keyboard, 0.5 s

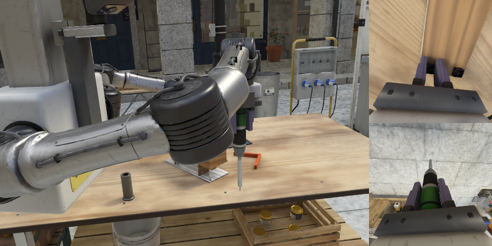R 120 246 722, 0 100 -1, 95 0 32, 33. L -53 447 1412, 20 95 -24, -77 0 -64, 18. Base. Camera 629, -2 30 95, 100 6 0

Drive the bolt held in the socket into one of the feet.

R> x33 L> z11
